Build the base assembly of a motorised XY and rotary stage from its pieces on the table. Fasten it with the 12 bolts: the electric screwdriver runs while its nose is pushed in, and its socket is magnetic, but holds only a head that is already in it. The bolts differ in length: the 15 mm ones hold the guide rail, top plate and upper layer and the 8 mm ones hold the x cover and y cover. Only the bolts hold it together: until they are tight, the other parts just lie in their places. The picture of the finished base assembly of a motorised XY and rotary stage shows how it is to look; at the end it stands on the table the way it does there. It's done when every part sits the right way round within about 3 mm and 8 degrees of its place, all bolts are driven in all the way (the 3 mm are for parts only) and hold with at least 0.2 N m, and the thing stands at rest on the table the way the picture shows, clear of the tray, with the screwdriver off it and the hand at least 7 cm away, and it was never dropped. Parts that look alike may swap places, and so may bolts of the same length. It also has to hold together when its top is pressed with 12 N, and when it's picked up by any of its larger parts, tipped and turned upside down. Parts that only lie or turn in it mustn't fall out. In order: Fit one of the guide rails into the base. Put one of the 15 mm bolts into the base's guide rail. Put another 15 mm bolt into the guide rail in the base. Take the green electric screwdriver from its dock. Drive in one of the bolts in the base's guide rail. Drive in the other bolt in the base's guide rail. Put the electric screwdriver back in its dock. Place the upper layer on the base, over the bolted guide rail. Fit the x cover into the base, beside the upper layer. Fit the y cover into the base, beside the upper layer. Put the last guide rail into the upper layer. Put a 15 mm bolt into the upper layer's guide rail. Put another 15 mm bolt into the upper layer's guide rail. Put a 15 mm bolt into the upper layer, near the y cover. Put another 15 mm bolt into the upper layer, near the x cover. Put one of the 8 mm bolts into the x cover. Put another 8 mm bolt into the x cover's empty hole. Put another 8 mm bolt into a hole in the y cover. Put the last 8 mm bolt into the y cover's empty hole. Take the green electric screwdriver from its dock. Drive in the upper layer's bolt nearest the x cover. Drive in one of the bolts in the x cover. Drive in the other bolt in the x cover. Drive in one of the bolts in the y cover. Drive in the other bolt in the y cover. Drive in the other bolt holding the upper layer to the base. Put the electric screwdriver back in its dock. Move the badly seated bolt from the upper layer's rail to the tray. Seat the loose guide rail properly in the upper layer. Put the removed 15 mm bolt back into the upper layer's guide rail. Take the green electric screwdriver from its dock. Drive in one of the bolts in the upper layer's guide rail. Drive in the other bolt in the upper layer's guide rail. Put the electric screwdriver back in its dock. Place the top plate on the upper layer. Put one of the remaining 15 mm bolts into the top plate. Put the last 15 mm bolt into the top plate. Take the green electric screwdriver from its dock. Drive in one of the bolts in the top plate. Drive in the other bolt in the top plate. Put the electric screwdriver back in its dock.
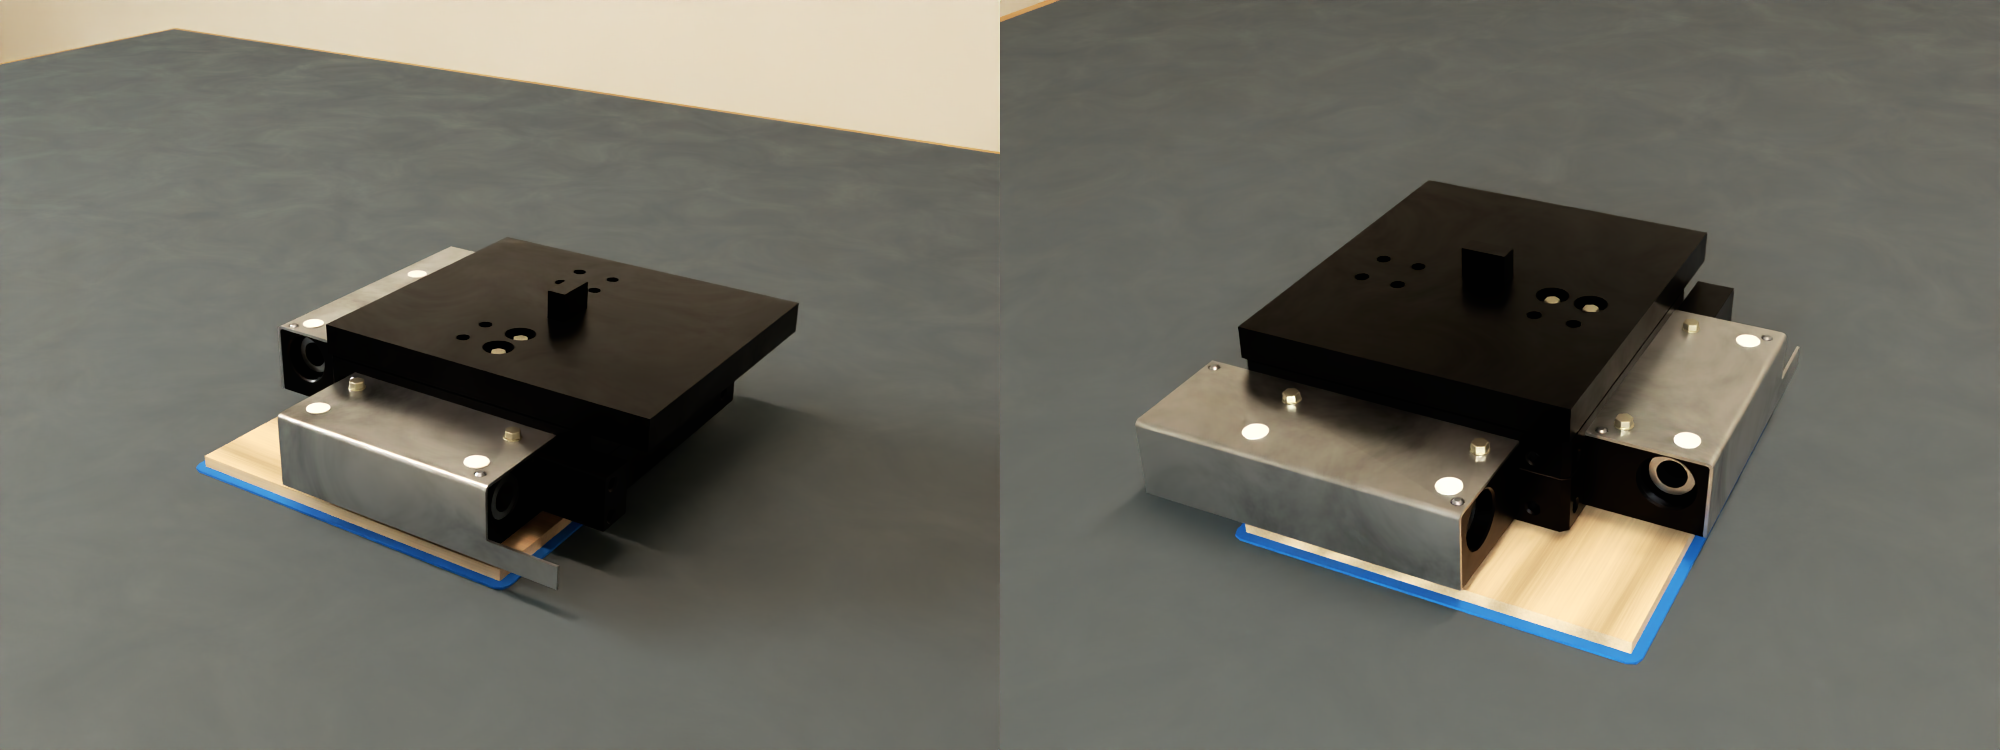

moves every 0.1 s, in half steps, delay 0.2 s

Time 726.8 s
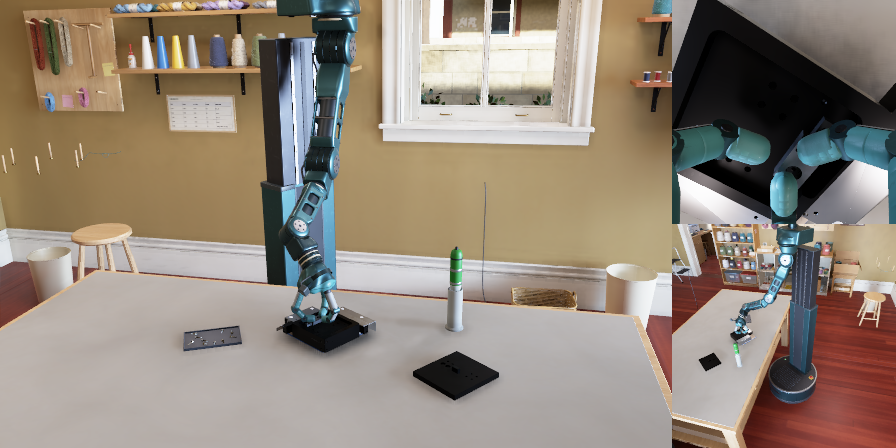C518 R485686623506600494432509573021t500481634i516509633m484509632e489596693

Rt500497501i503502501m497502501
Rt500490502i510506503m491505503
Rt500486503i514508504m487507504
Ri512507504m488507504
Ri510505503m490506503
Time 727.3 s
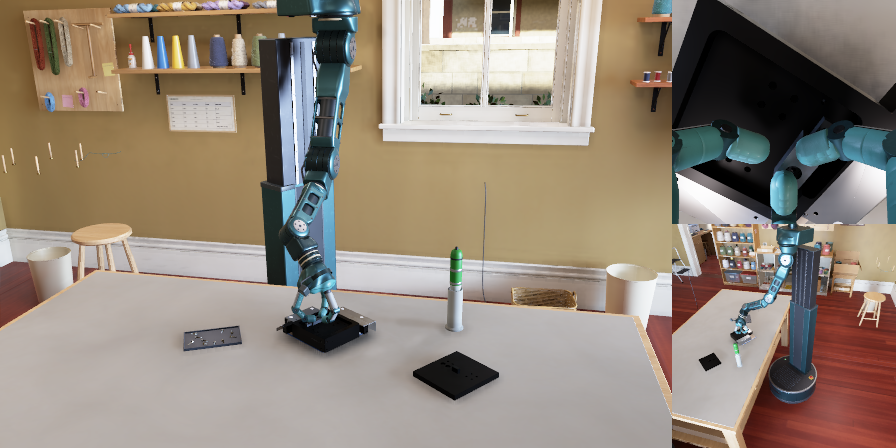C518 R485686623506600493432509573025t500478635i517510634m482510634e488596693

Ri508504503m492505503
Ri504502501m493504503
Ri499500500m493504504
hold
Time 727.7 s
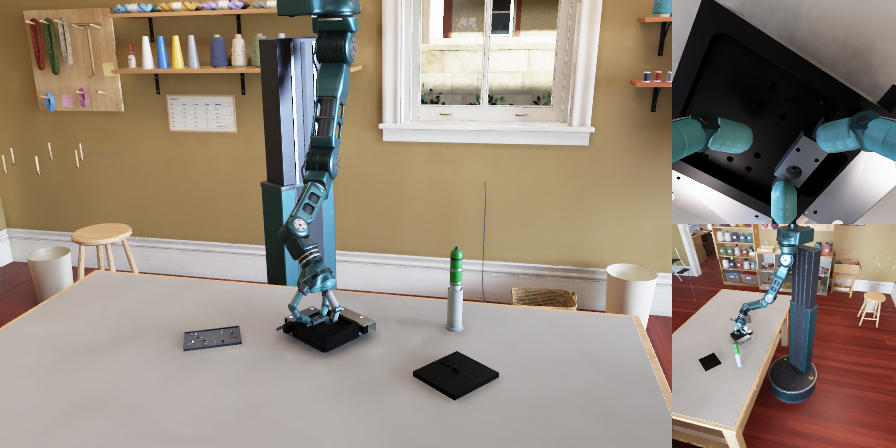C518 R485685622506600493432509573048t500467637i530517638m473515635e488596693

Ri498499499
Rm493504504
hold
Rm493504505
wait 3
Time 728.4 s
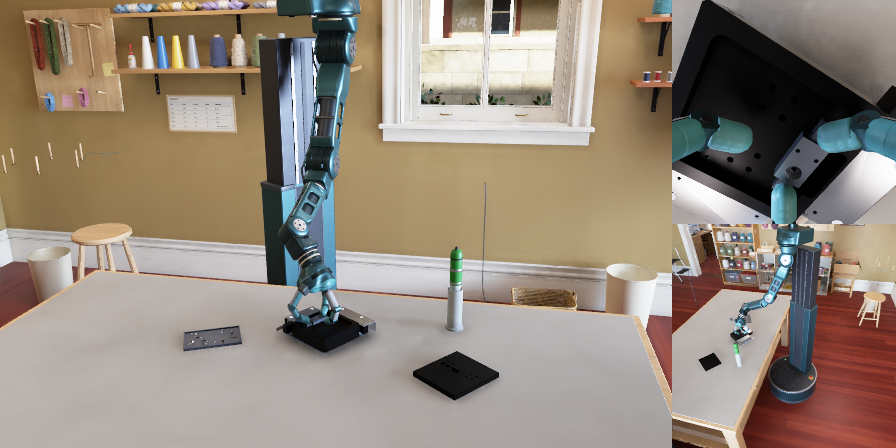C518 R485685622506600493432509573049t500467637i529517637m472516636e488596693

Rm494504505
hold
hold
hold
Rm493504505
hold
hold
hold
hold
Rm493504505
hold
hold
hold
hold
hold
hold
hold
hold
Rm494504505
hold
hold
hold
Rm493504505
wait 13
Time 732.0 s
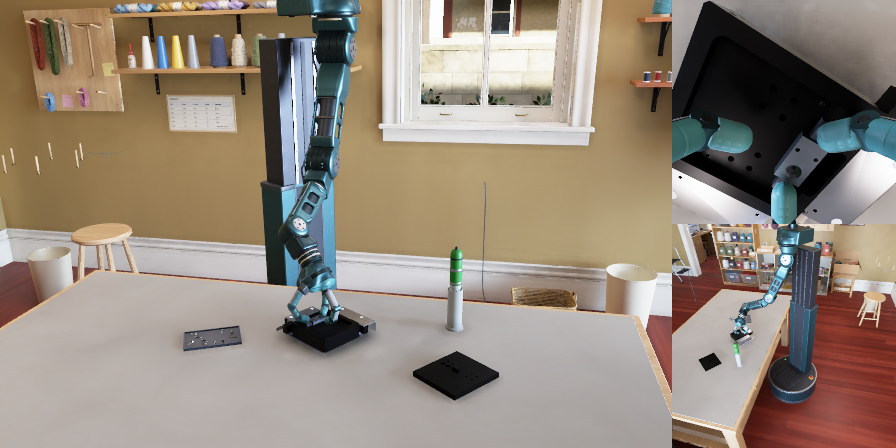C518 R485685622506600494432509573049t500467637i529517637m471516637e488596693

hold
hold
hold
hold
hold
hold
hold
hold
hold
hold
hold
Rm493504504
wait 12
R503498503
R501478501
R506450497500498500500i499499500m501499499
R516428496500492500500t500500499m506497496
R534420498500482497500t500502499i498499499m507496496
R557428499502472496500i496498498m505497499
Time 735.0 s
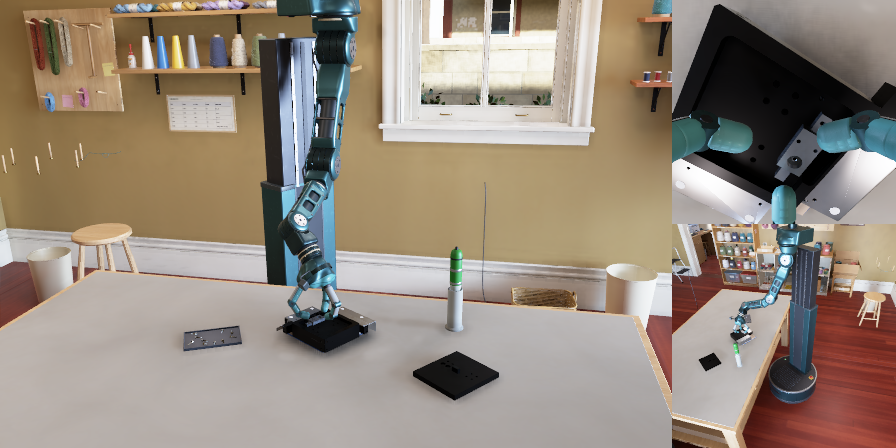C518 R486680622506600494431509572053t500468637i529517637m466520640e490597696

R572436495503464497500t500506498i491495495m509495498
R578438492503462497500t500511495i485491491m515491493
R577438491503462494500t500511494i486492492m515492490
R577436491503462494500t500499502i504502504m497502501
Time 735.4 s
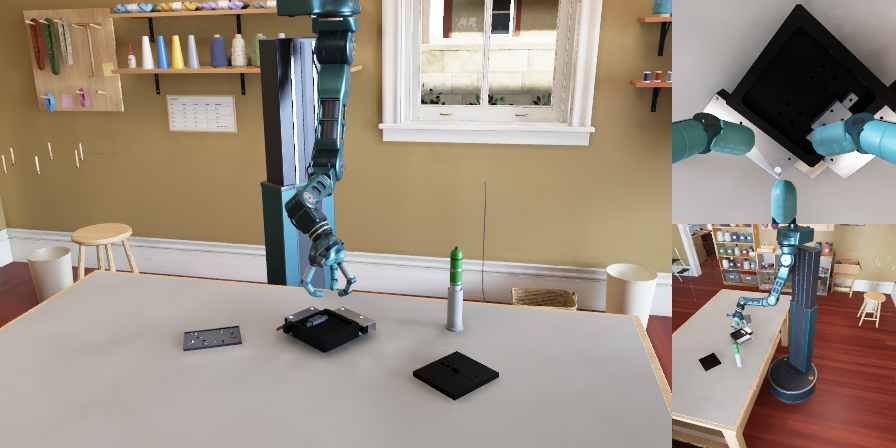C518 R496665622508600495420509559041t500470636i524514635m474515637e493598698

R575436492503460494500t500496505i508504508m493504505
R577438494503460494500
R577438494503460494500t500499501i501501502m499501502
R578438492503462494500t500501500
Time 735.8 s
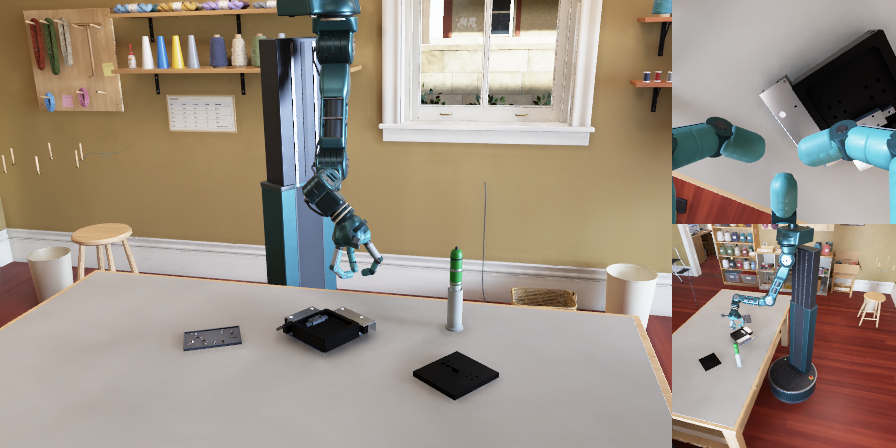C518 R512652620511599500407511535029t500476635i519511634m480511634e496596692

R578436492503462494500t500502500i499500500
R577436494503462494500t500505499i497498498m503498498
R575436495503462494500t500508496i492495495m508496495
R575438495503462494500t500512494i486492491m514492491
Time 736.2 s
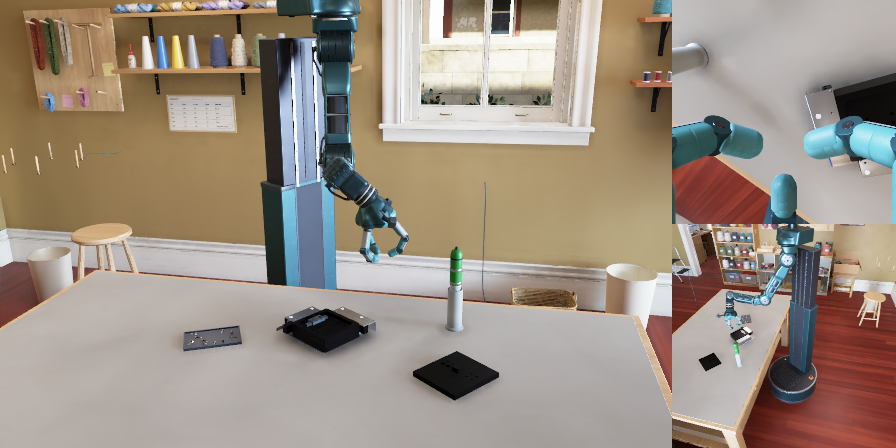C518 R528639619514599505401514509032t500476636i521512636m479512636e501592683

R577438494503462494500t500510494i487493492m512493492
R571440493504464496500t500510496i488493493m512493493
R561448495503468497500t500505500i495497500m505497500
R545462496502476496500t500492507i508505508m493504508
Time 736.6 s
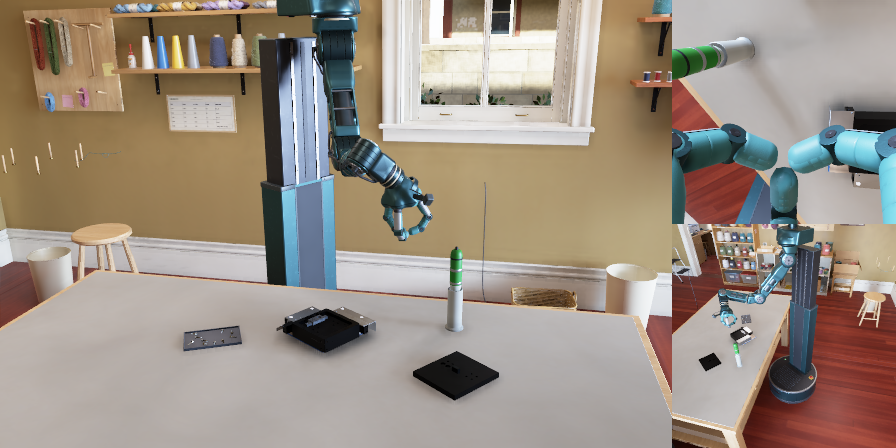C518 R543626618515598511403517482005t500488631i509505629m491505629e508584673

R530476499500486497500
R514488500501494499500
R503496500
hold
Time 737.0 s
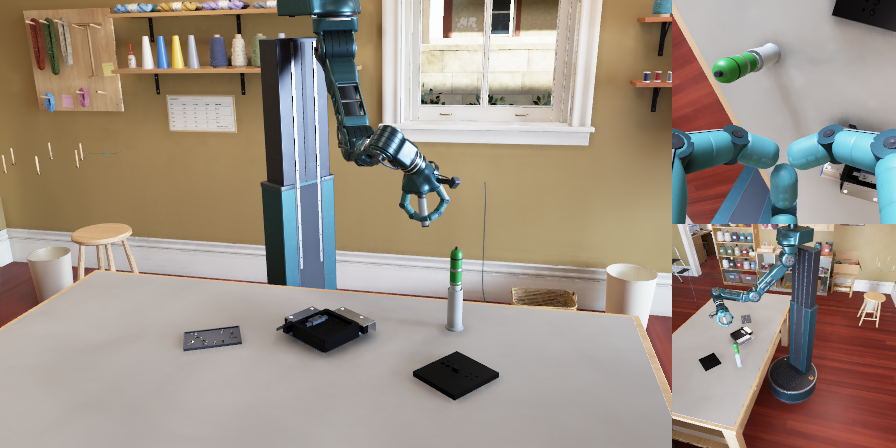C518 R553618617515598515408519466013t500485635i513507635m487507635e514577666

hold
hold
R503500500 B495500505
R513500507500498500500 B483500517
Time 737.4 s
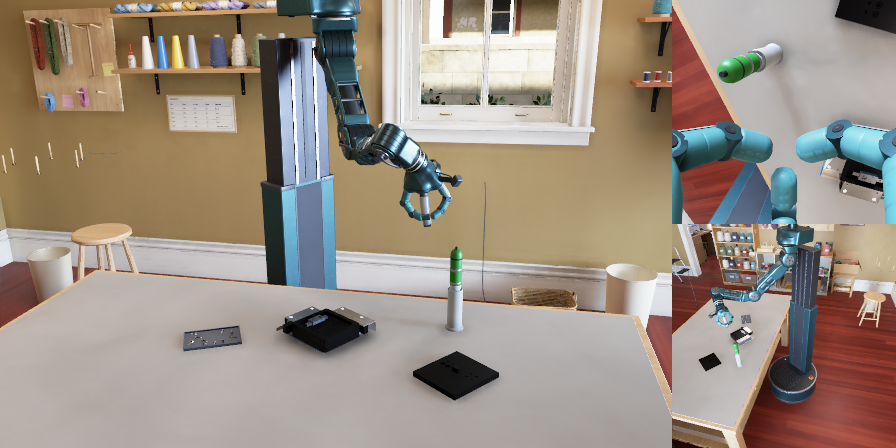C518 R554617617515598515408519465019t500482636i516509636m484509636e514576665

R530500521500492500500 B467499533
R544496539499488499500 B454498547
R548492549497488500500 B444497557
R538492544497490500500 B439497561
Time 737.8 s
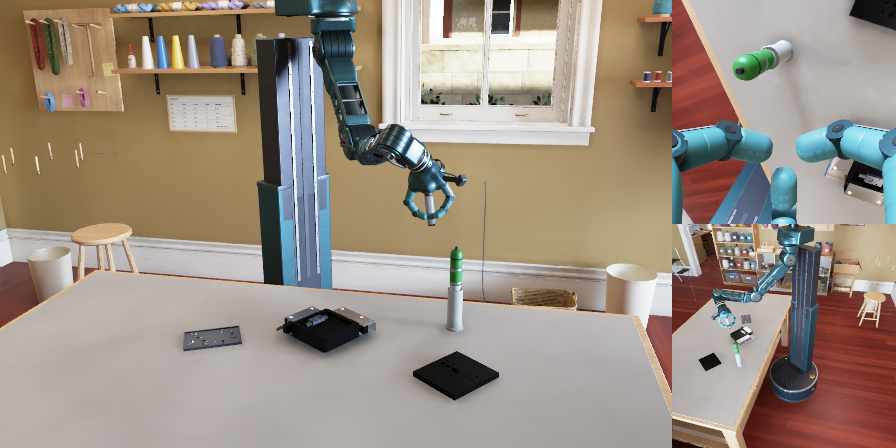C518 R558619625514598517411519459019t500482636i516509637m484509636e514576672

R526498528500492500500 B439497560
B444497555
R498502489502502499500 B454498546
R484502472502506499500 B467499533
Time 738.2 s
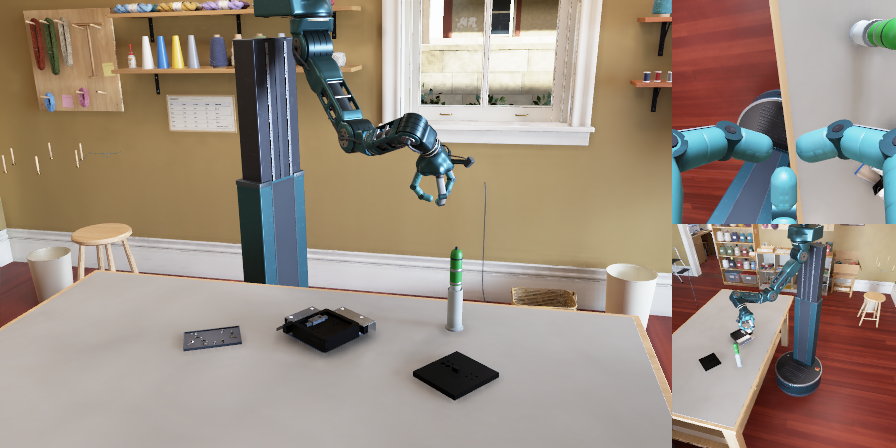C518 R566617665509598518423519439019t500482636i516509637m484509636e513577697

R471504457500510500500 B483499516
R465504446500512500500 B492500505
R468506447501512502500 B490500499
R476504463501508502500 B480500499
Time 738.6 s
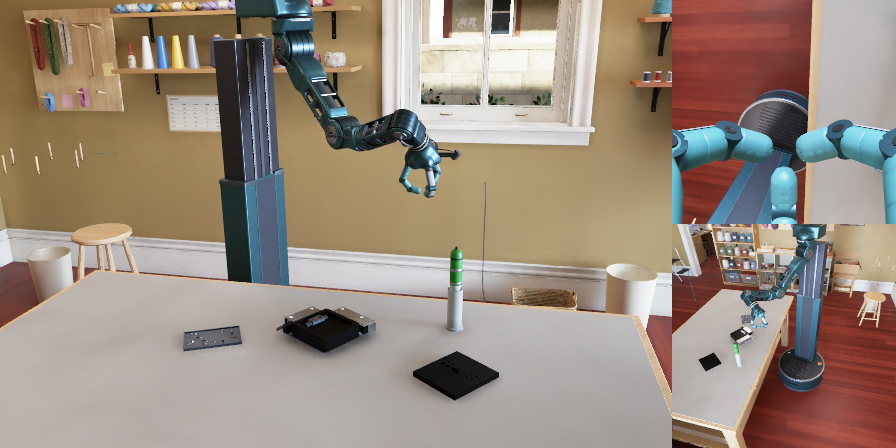C518 R559617680509598519428519434019t500482636i516509637m484509636e505577709

R480498485500504500500 B469500500
R481492502499502498500 B459500500
B450500500
B443500500
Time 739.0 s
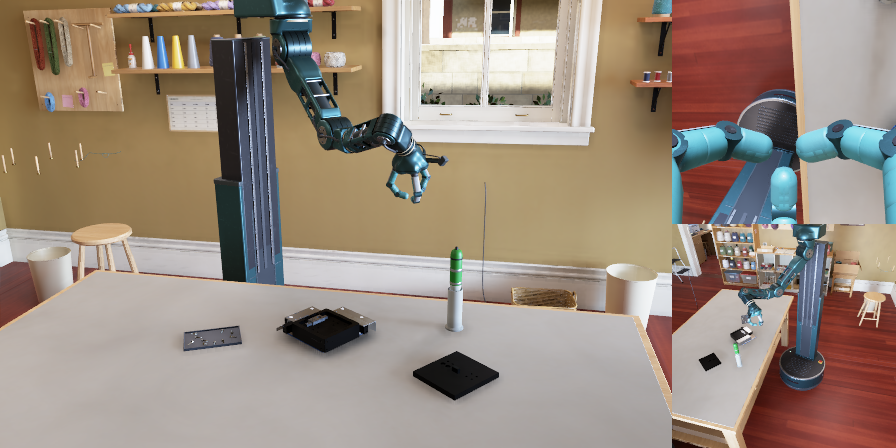C518 R549619674509598519424519438019t500482636i516509637m484509636e495576709

B437500500
B432500500
B429500500
B428500500
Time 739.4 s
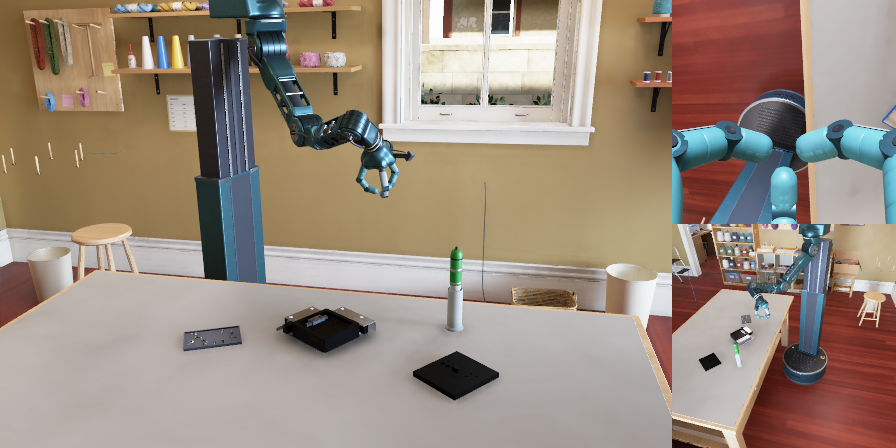C518 R527618686510598519423519439019t500482636i516509637m484509636e475576720

B427500500
B428500500
B432500501
B436500501
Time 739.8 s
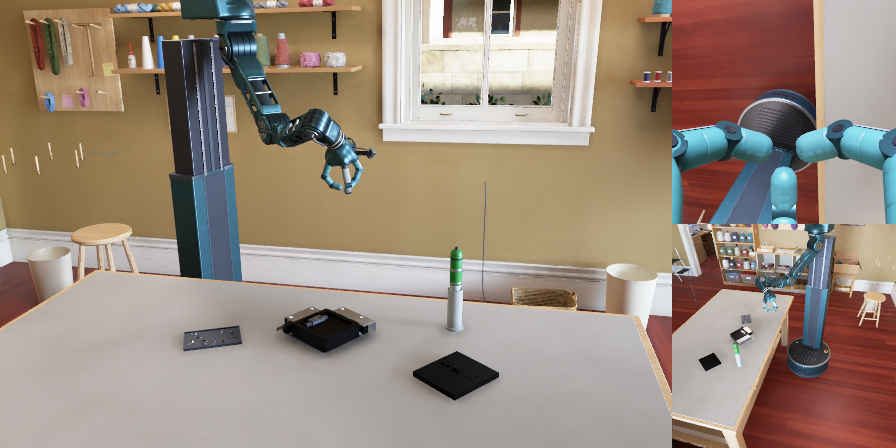C518 R501618700510598519423519439019t500482636i516509637m484509636e449576734

B442500500
B449500500
B458500500
B467500500
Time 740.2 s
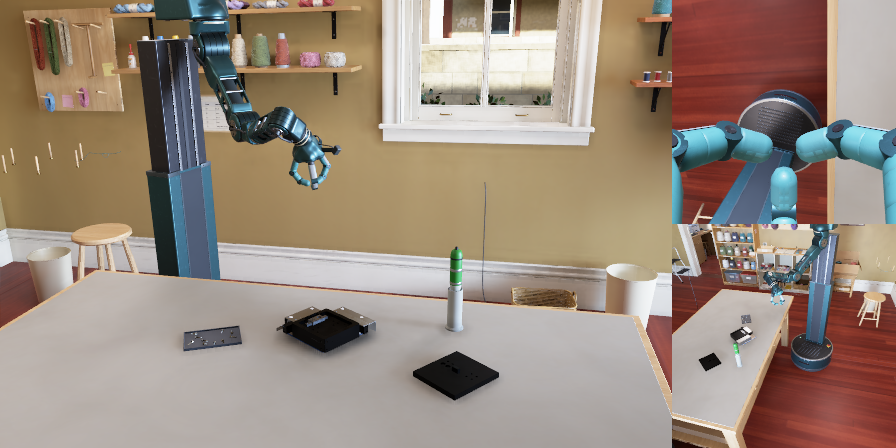C518 R478618713510598519424519439019t500482636i516509637m484509636e426576747

B477500500
B488500500
B498500498
R500502491500502500500 B507500490
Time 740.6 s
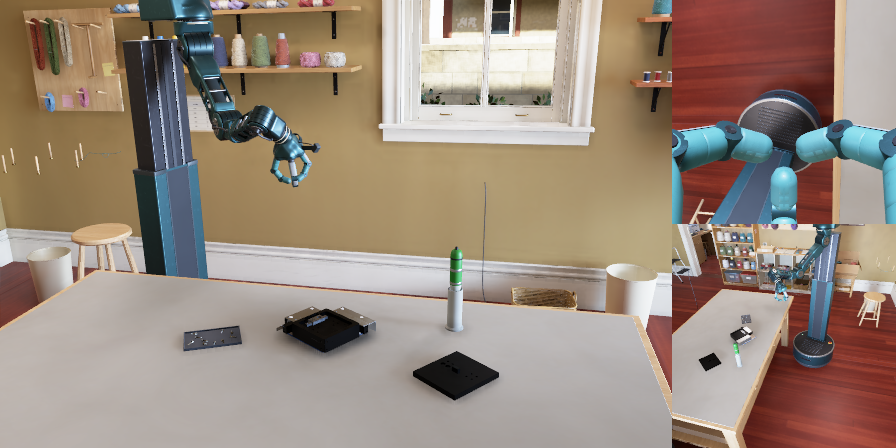C518 R465617721510598519424520439019t500482636i516509637m484509636e413576754

R489502481500504500500 B514499478
R474502470500508500500 B522499466
R464502465500510500500 B529499456
R463502466500510500500 B536498447
